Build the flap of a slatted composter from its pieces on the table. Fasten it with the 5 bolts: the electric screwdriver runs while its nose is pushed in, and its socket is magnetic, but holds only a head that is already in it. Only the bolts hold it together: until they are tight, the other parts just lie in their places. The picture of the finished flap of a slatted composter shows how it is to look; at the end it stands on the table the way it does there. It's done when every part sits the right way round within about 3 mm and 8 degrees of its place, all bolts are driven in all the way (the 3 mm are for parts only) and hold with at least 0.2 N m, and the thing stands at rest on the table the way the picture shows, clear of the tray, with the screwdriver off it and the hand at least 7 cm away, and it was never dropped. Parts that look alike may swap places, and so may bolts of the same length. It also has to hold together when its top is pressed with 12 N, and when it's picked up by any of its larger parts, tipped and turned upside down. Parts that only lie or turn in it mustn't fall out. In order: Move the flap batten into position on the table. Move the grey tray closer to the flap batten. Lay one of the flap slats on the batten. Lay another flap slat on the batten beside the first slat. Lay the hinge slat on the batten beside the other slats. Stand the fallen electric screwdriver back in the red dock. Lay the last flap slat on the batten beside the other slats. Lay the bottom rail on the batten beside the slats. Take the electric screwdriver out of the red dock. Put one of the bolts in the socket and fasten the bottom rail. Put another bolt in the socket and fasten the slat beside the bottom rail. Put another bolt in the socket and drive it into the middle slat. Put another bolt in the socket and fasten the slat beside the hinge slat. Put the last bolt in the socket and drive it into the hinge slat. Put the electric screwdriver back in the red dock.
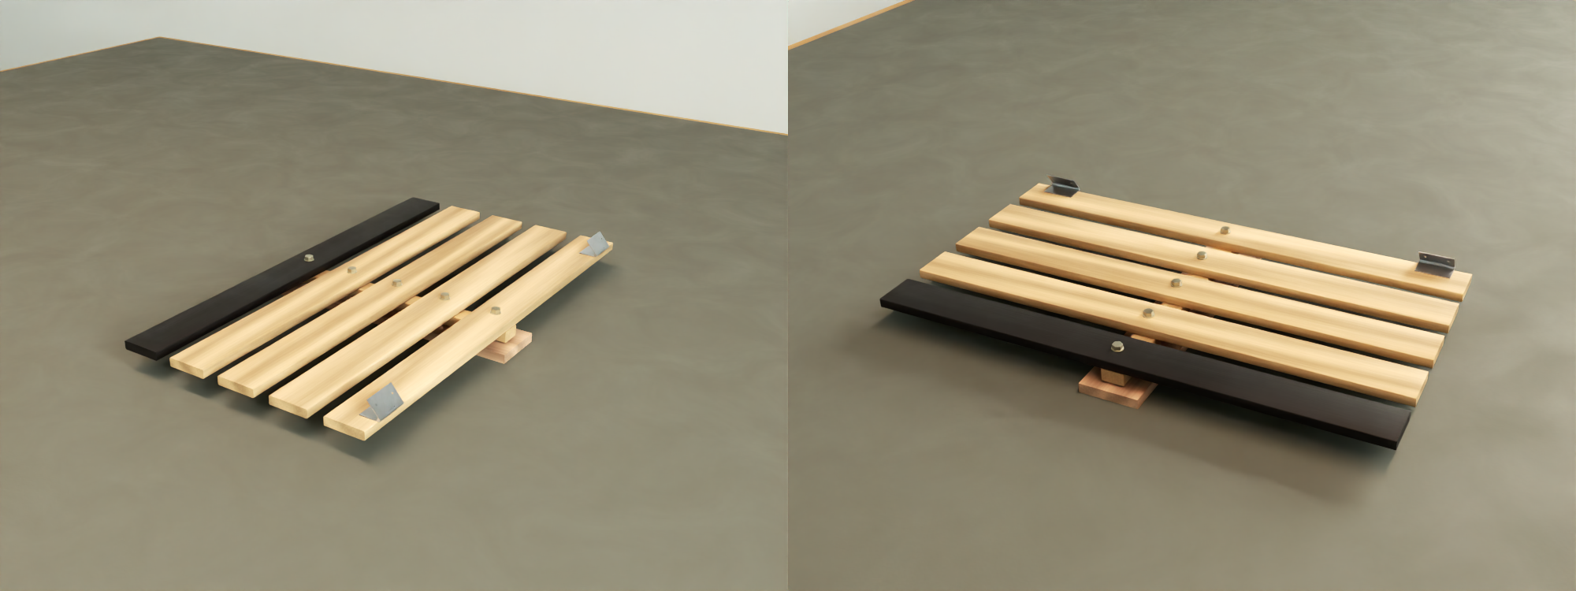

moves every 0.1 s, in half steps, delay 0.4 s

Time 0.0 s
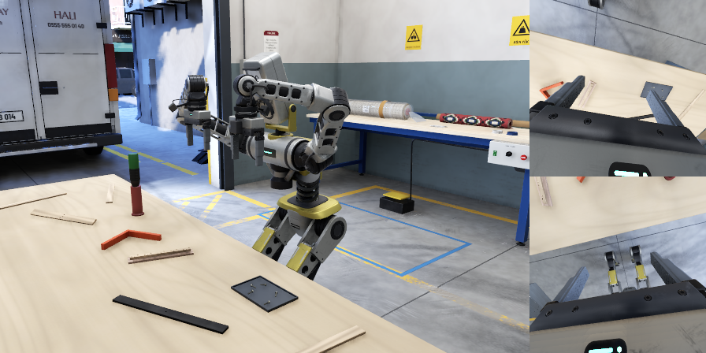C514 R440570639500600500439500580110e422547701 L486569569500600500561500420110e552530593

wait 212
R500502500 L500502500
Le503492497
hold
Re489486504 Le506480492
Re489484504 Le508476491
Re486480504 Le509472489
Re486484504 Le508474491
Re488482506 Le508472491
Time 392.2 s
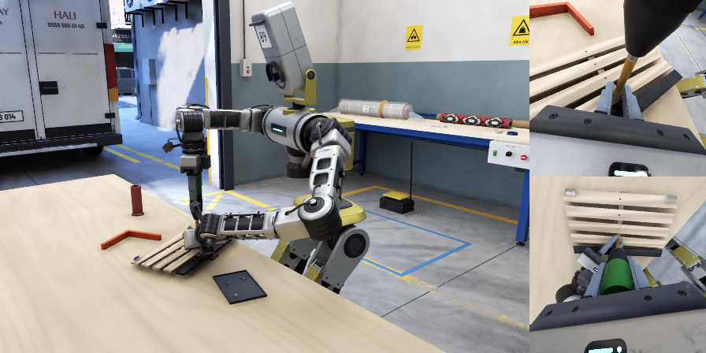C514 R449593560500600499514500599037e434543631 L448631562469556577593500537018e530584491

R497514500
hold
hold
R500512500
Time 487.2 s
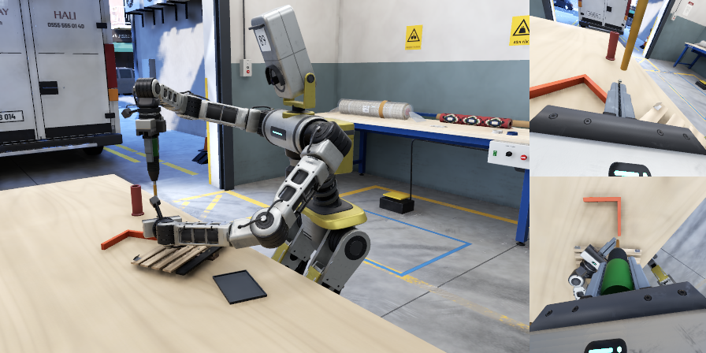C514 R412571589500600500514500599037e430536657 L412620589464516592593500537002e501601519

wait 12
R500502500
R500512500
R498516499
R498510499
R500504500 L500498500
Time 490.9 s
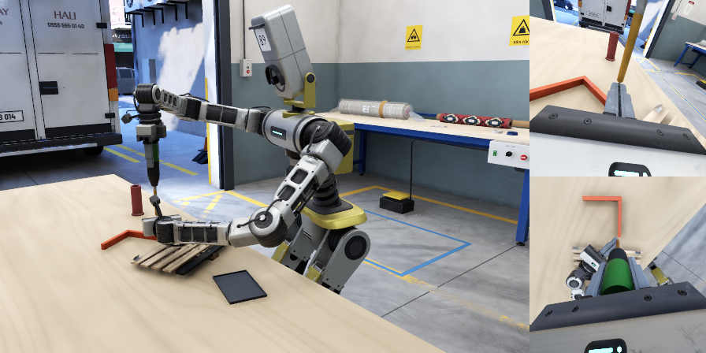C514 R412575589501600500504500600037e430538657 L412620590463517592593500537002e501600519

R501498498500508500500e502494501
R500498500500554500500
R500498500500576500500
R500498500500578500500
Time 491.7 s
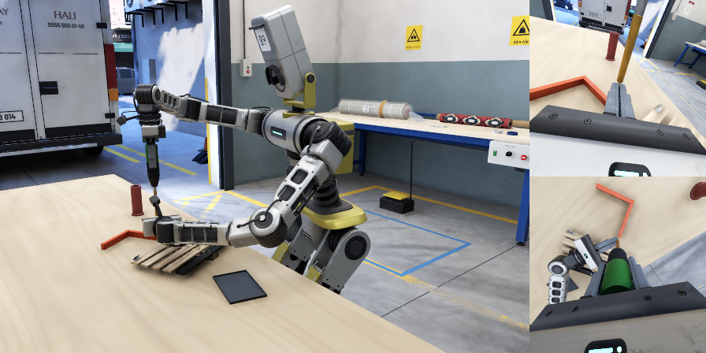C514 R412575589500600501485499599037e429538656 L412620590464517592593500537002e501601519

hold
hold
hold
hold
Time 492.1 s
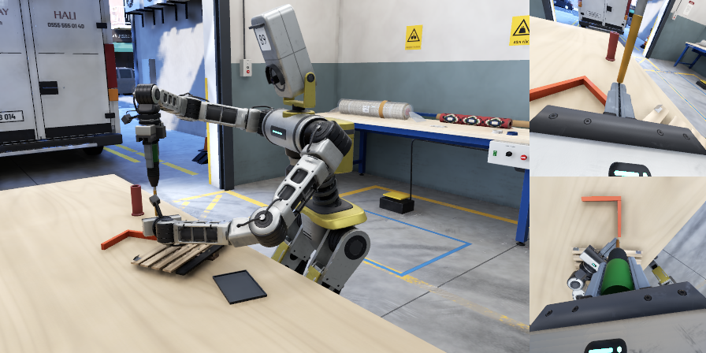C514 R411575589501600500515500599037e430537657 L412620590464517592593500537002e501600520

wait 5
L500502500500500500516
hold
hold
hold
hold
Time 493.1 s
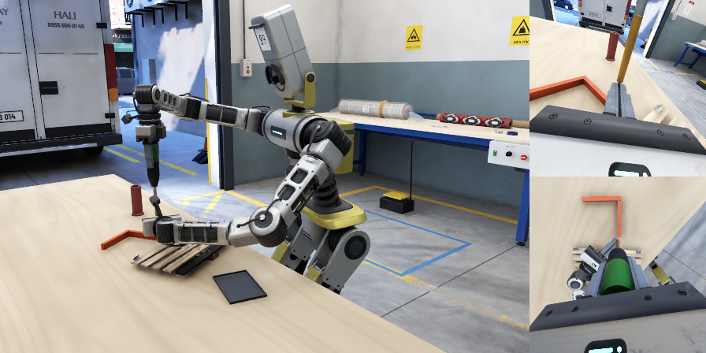C514 R412575589501600500514500599037e430537657 L412620590463517592593500537002e501600520

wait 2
R500494500 L503500497
R500490500 L505500494
R502486501 L507500488
R503486500 L507498485
hold
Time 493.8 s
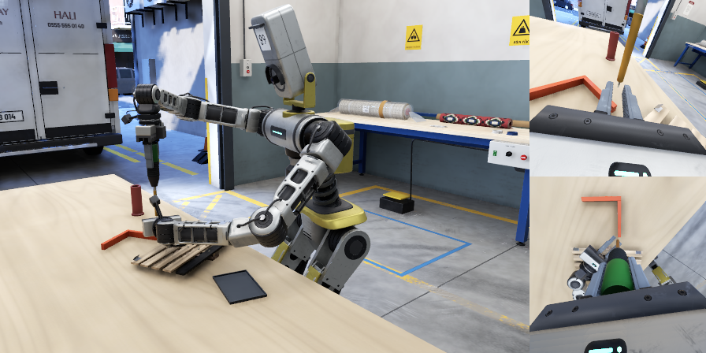C514 R412575589500600500514500599037e430537657 L412620590463517592593500537018e501600520

L503500497
hold
hold
hold
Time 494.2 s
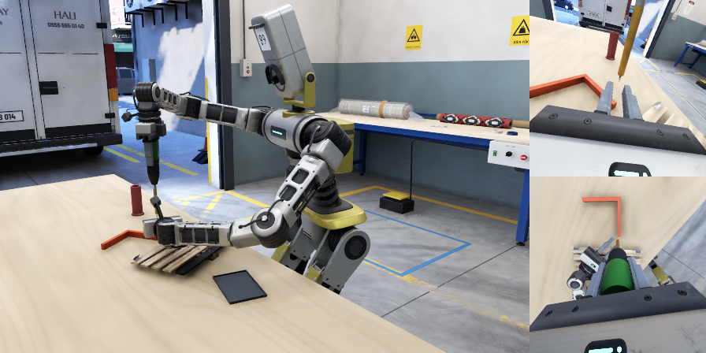C514 R412574589500600500514500599037e430537657 L413620587463517592593500537018e502600518

hold
hold
hold
hold
hold
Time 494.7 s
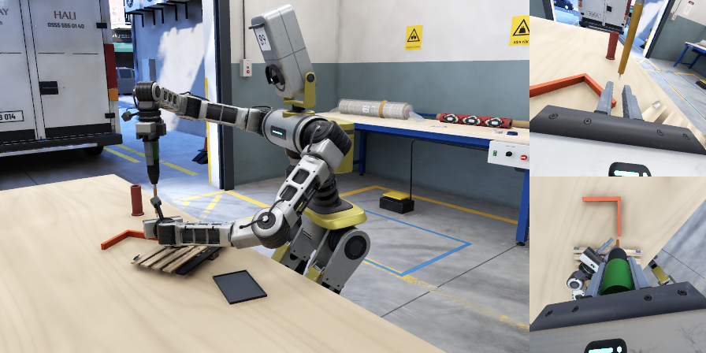C514 R412573589500600500514500599037e430537657 L413620587463517592593500537018e502600518

R504500495 L505502494497500497500
R509504486 L511504483493498496500
R518510471 L520506470484498495500
R527514460 L528508459476500491500
R531520456 L529512454473500489500
R532526454 L528518459473500489500
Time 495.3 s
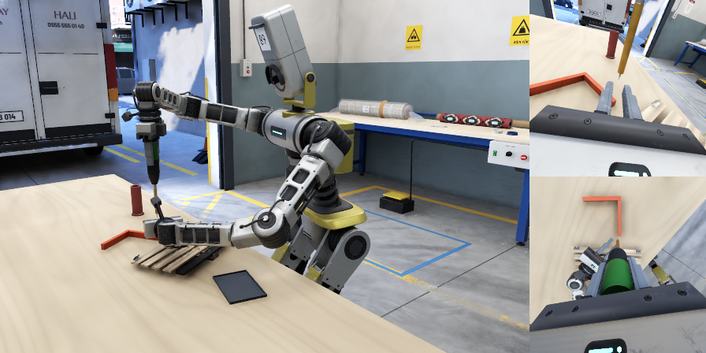C514 R412574588500600500514500599037e430537656 L414620586464519591593500537018e502600517

R530530457 L524524468473500489500
R525532463 L518528478473502489500
R519528474497500500500e504508483 L510524488476502491500
R511522483 L507518495482500493500e488478490
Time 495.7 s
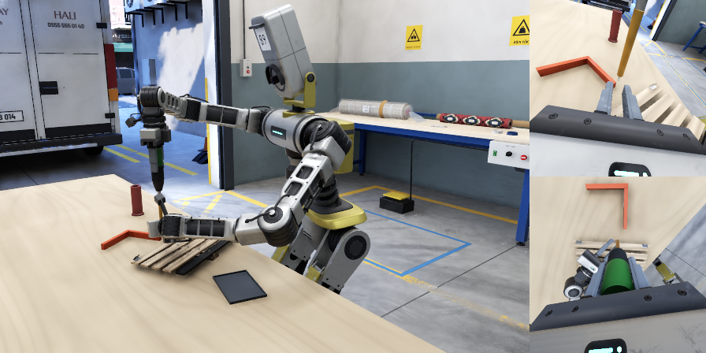C514 R418578580500600500514500599037e430538650 L419622578464536586592500538018e506595508

R506510492 L504512498491500495500
L501504498496500499500
hold
R500498500
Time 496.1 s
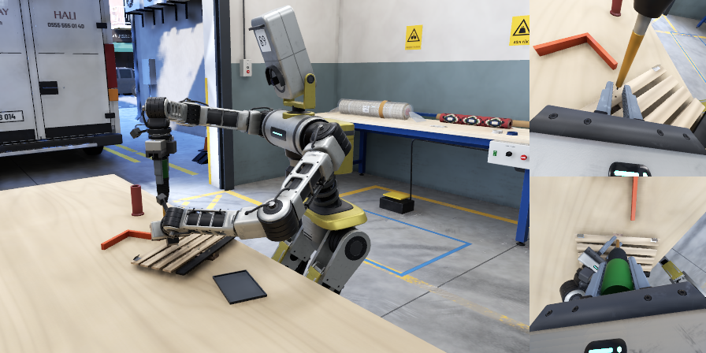C514 R422585573500600499514501599037e430541644 L422628573468553578593500537018e506589503

L500498500
hold
hold
hold
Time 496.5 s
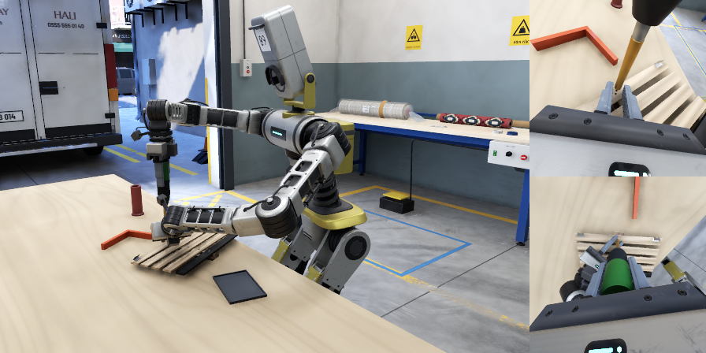C514 R423586572500600499514501599037e430541644 L423629573469556577593500538018e505587502

hold
hold
hold
hold
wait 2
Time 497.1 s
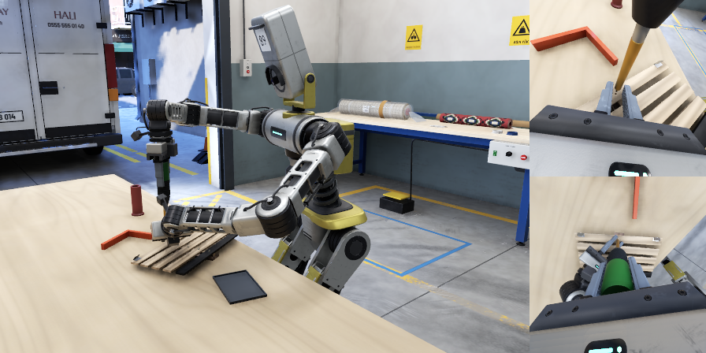C514 R423586572500600499514501599037e430541644 L423629573469556577593500537018e505587502

hold
hold
hold
hold
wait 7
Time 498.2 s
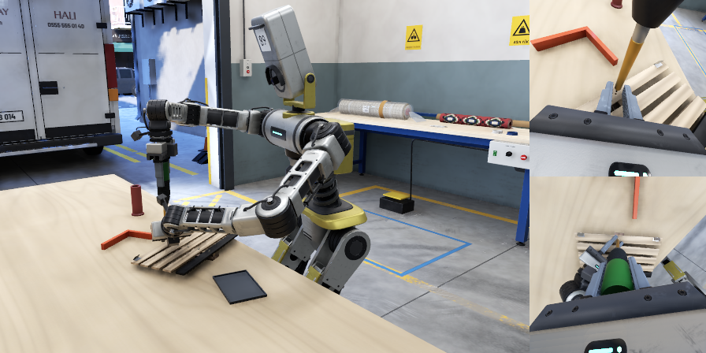C514 R423586572500600499514501599037e430541644 L423629573469556577593500537018e505587502

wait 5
L500502500
R502502501 L500506500
R502506501 L499510502
R502508501 L499510502
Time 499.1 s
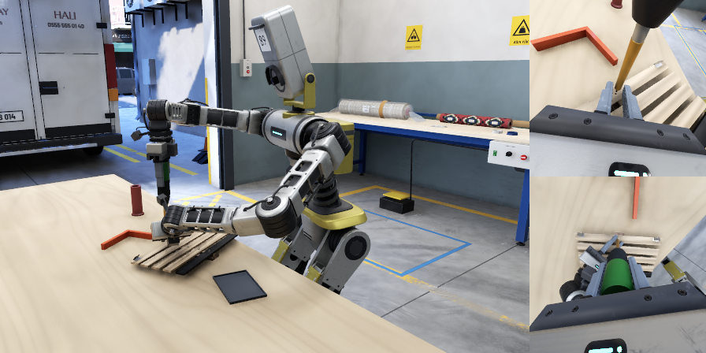C514 R423586572500600499514501599037e430541644 L423629573469556577593500537018e505587502

R500506500 L502508501
R500504500 L502506501
R498504499 L502508501
R500504500 L500510503
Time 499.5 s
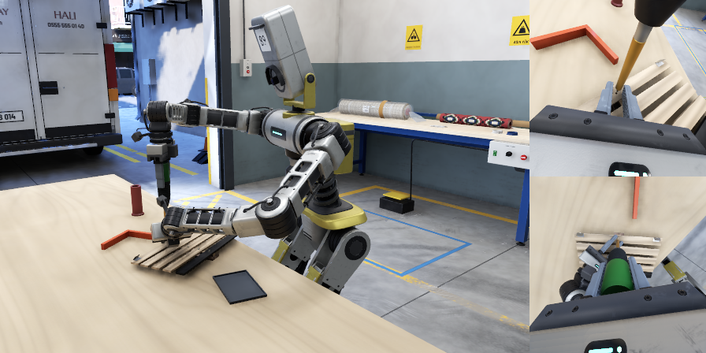C514 R423587572500600499514501599037e430541644 L423630573469556577593500537018e505588503

R500504500
R500504500
R500506500
R500506500
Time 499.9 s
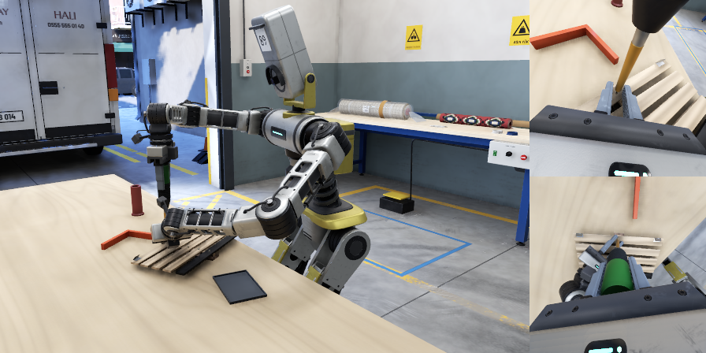C514 R423588572500600499514501599037e430542644 L423631574468556577593501538018e505588503

R500506500
hold
hold
hold
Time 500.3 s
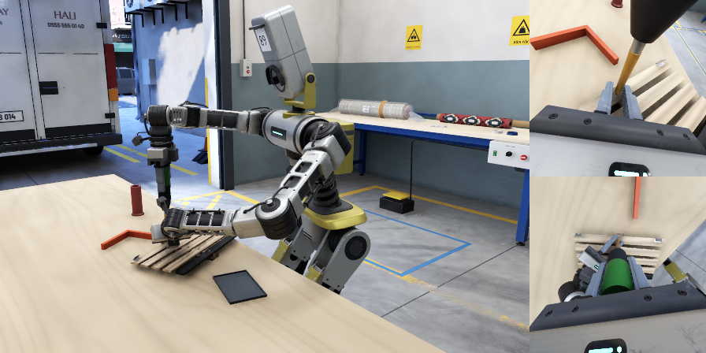C514 R423590572500600499514501599037e430543644 L422631574468555577593501538018e505588503

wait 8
R498502499
R498508499
R500510500
R500512500
R500512500
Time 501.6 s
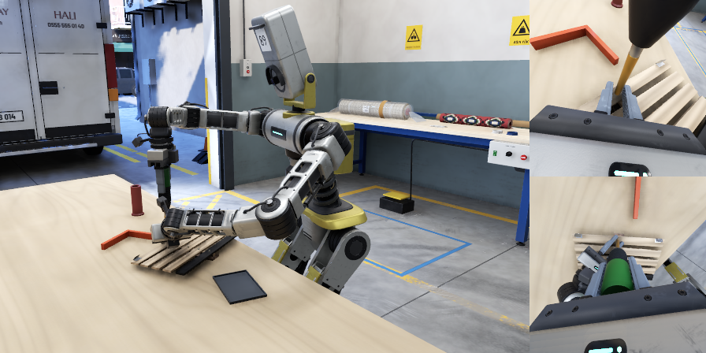C514 R423591572500600499514501599037e430544644 L422631574468555577593501538018e505588503

R500512500
R500512500
R500512500
R500514500 L501512498
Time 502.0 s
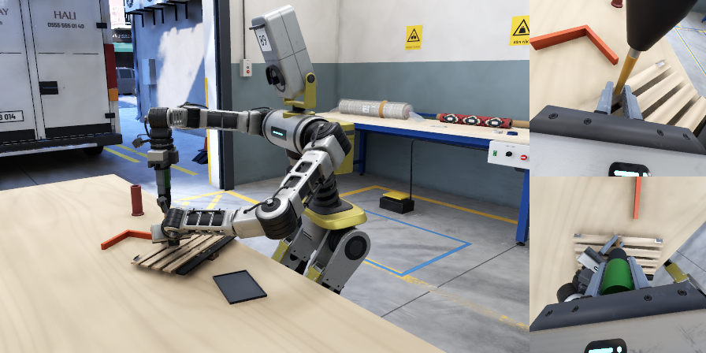C514 R423592572500600499514501599037e430544644 L422631574468555577593501538018e505588503

R500514500
hold
R498516499
hold
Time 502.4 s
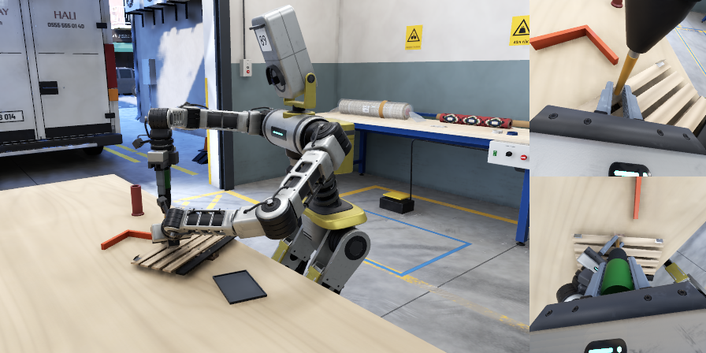C514 R423592572500600499514501599037e430544644 L422631574468555577593501538018e505588503

hold
hold
hold
hold
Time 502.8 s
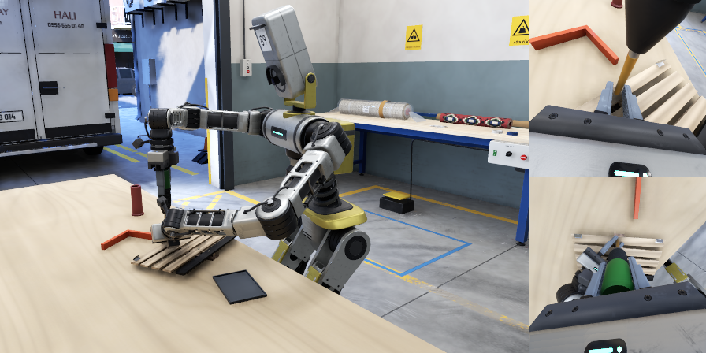C514 R423592572500600499514501599037e430544644 L422631574468555577593501538018e505588503

hold
hold
hold
R500514500
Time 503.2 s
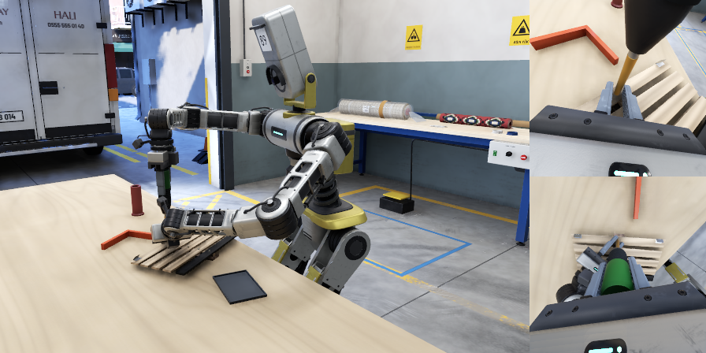C514 R423592572500600500514501599037e430544644 L422631574468555577593501538018e505588503

hold
R500516500
hold
hold
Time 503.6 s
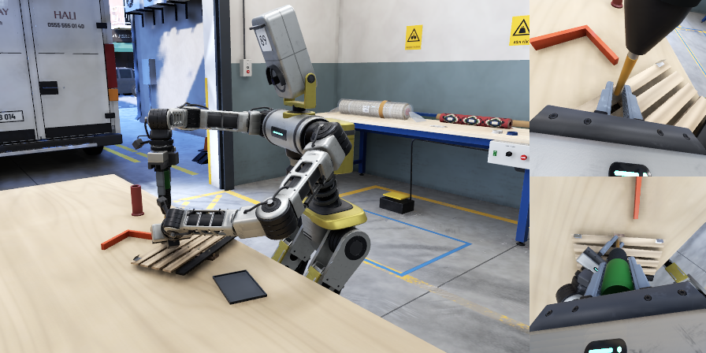C514 R423592572500600500514501599037e430544644 L422631574468555577593501538018e505588503

R498514499
hold
hold
R500514500
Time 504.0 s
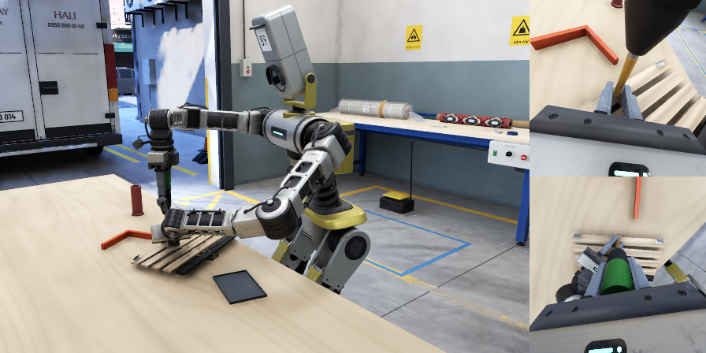C514 R423592572499600499514501599037e430544644 L422631574468555577593501538018e505588503

R500516500
hold
hold
hold
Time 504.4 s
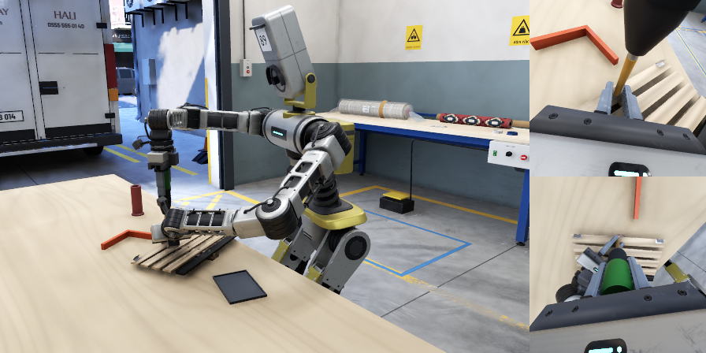C514 R423593572500600500514500599037e430545644 L422631574468555577593501538018e505588503

hold
hold
hold
hold
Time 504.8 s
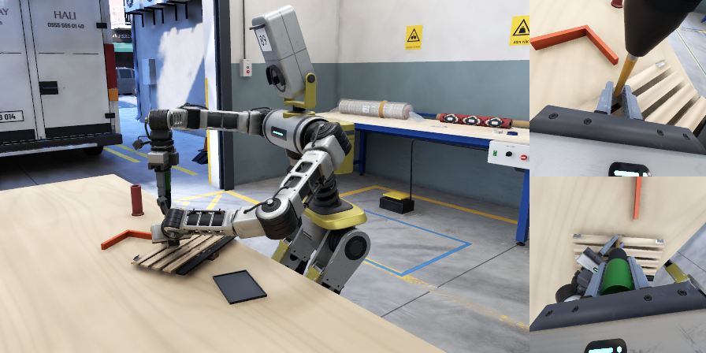C514 R423593572500600499514501599037e430545644 L422631574468555577593501538018e505588503

hold
hold
R500516500
hold
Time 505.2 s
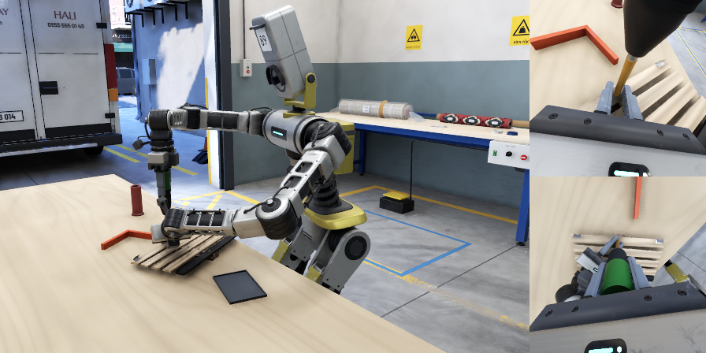C514 R423593572500600499514501599037e430545644 L422631574468555577593501538018e505588503

hold
hold
hold
Re515666466
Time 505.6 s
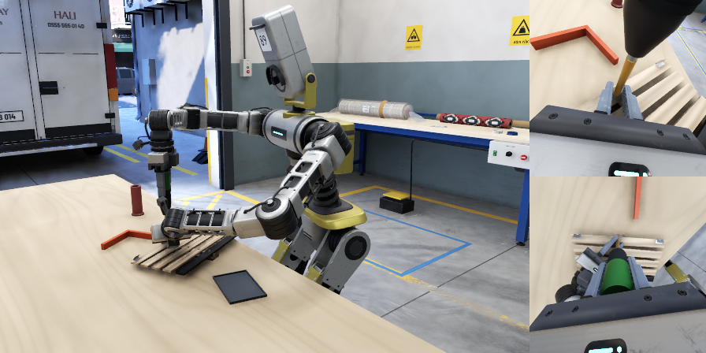C514 R423593572500600499514501599037e430545644 L422631574468555577593501538018e505588503

hold
hold
hold
R499514502
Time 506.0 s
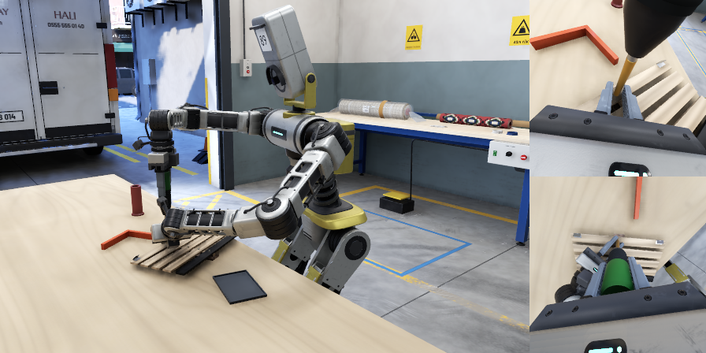C514 R424593572499600500513500599037e430545644 L422631574468555577593501538018e505588503

hold
hold
hold
hold
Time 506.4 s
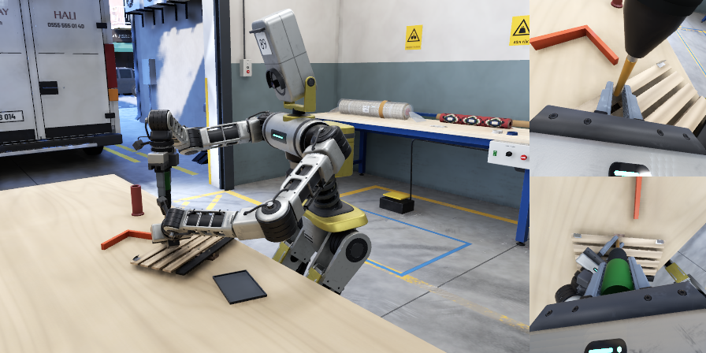C514 R423593572500600499514501599037e431565640 L423631574468555577593501538018e505590503

hold
Re503518497
hold
hold
hold
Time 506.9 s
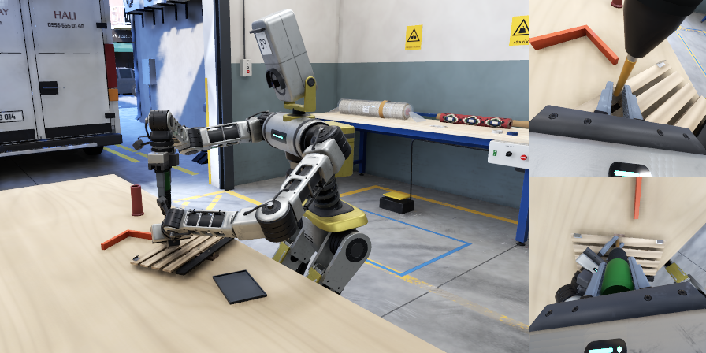C514 R423593572500600499514501599037e431565640 L423631574468555577593501538018e505590503

hold
hold
hold
hold
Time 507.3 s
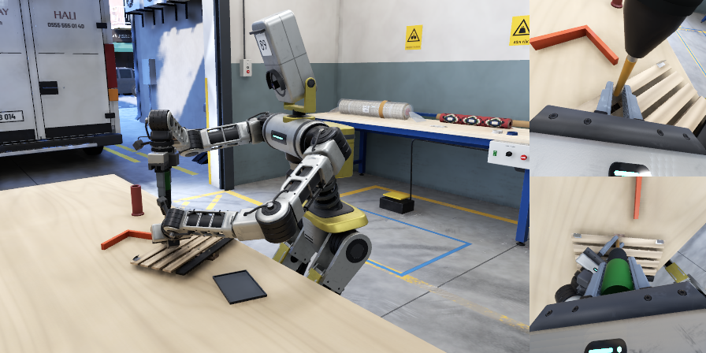C514 R423593572499600499514501599037e432566639 L423631574468555577593501538018e505590502

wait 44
R498506499
R498494499e496482505
R500478500e494462508
R500466500e494454508
R500456500e497454503 L505504491e504494498
R500464500 L511494478
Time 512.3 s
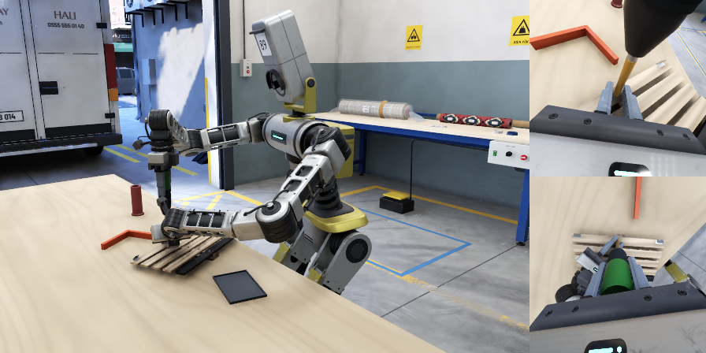C514 R423593572500600499514501599037e432566639 L422631574468555577593501538018e505590502

R500478500e499476502 L515478463
R502492501 L521462455498502499503
R491492511500504500500e497486513 L531456446491504498500
R483490527500508500500e494480529 L546460440478510498504e531450458
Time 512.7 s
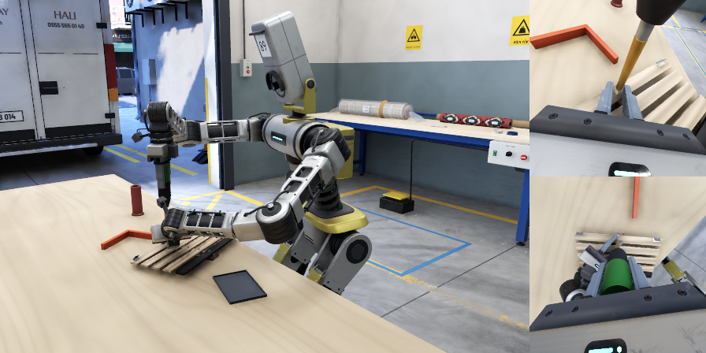C514 R423586572500600499514501599037e431558640 L423630572469556577593500537018e505590502

R470484550500516500500e490466554 L560466436467516496500
R459478570500522500500e492454573 L572472430459520493504
R451468582500526500500e496440584 L576464425455522495500
R452472590500528500500e505444586 L582470425454524493503
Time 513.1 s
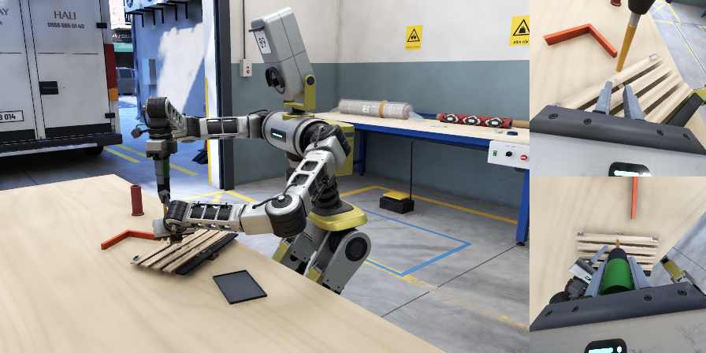C514 R422584574500600499516501599037e430554641 L429623562471560575593501536025e511584496

R452470590500528500500e508454582 L578466424454524493500
R450474593500528500500 L580470424452524492504
R448472592500528500500 L579464422452524492500
R445474592502528501500 L579466422452524492503
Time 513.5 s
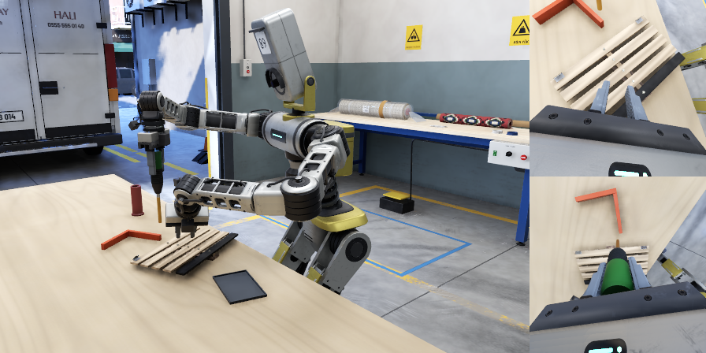C514 R414579589500600499532501595037e429545655 L443616547482580557598507521032e518572488

R444472591502528501500e517478552 L571466426457522493500
R445470592501528498500 L563468435461520494500
R445470592500528500500e518482541 L550474451468516495500
R446474595502528501500 L538482466478510495500
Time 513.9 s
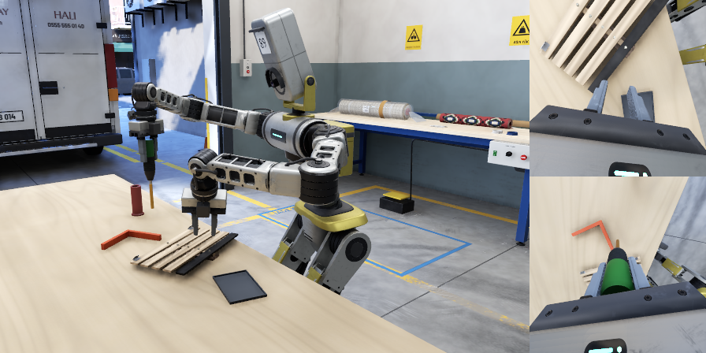C514 R403574609500600499551501586037e431540671 L460609531494596529600506502039e527562483

R447474594502528501500 L522490482487506497500
R451474592500528500500 L508496494494504498504
R454474589500528500500 L501500498
R453472586502526501500e506484508 L500500500500500500497
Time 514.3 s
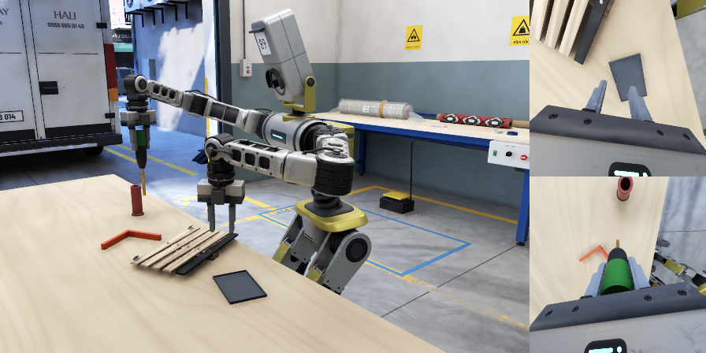C514 R391569628500600499568501574037e434536681 L472602519499600504599502488039e535557482

R460476571502522501500
R471484551500516500500
R484492529500508500500
hold
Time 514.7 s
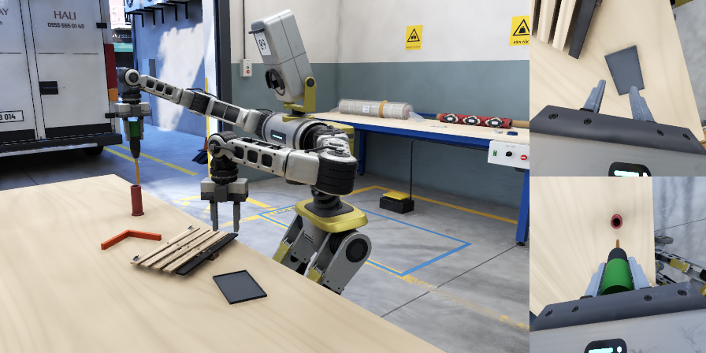C514 R381563648501600499581500558037e436535686 L474601517500600500599500486043e536556481

R500496500502500501500
hold
hold
hold
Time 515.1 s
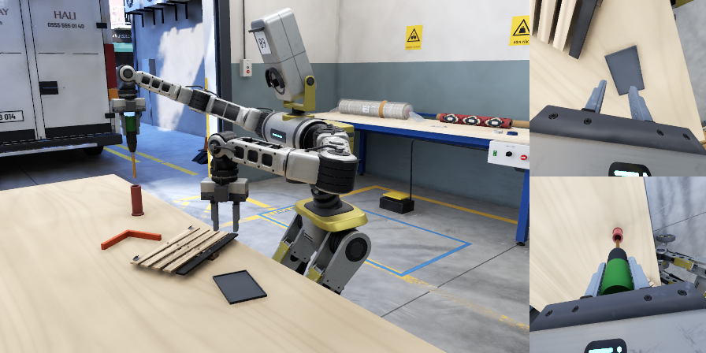C514 R376561658500600499587500550037e436533686 L474602517500600500599500486040e536555481

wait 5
R502510501
R503528500
R503548500
R501562498
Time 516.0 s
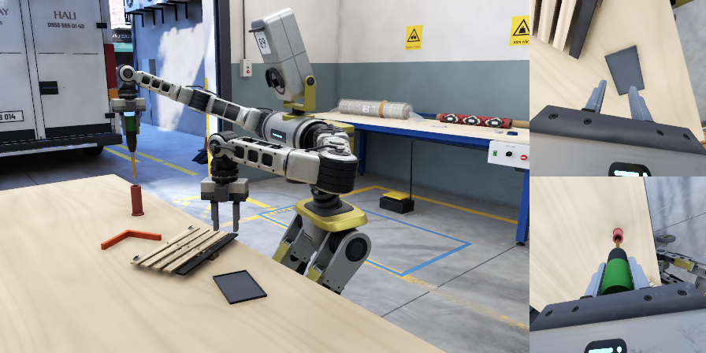C514 R375561658500600500587500550037e436533685 L474601517500600500599500486040e536555481

R503570500
R503574500
R503576500e506526521
R503574500
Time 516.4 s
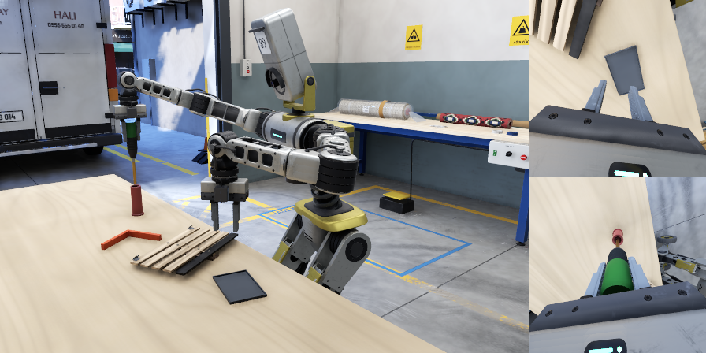C514 R376568658500600500587500550037e437536688 L474601517500600500599500486040e536555481

R503562500
R503546500
R503526500
hold
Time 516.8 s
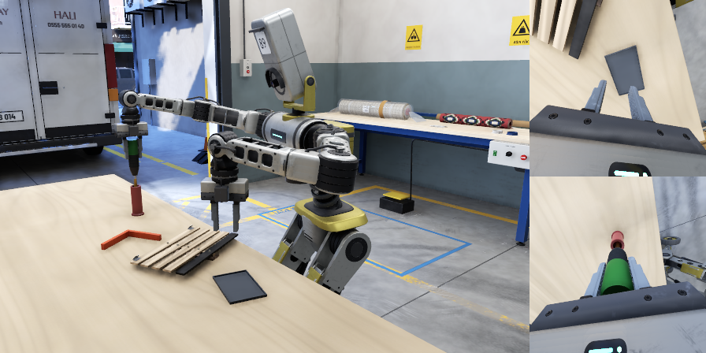C514 R376585658500600500587500550037e437543693 L474602517500600500599500486040e536556481

hold
hold
hold
hold
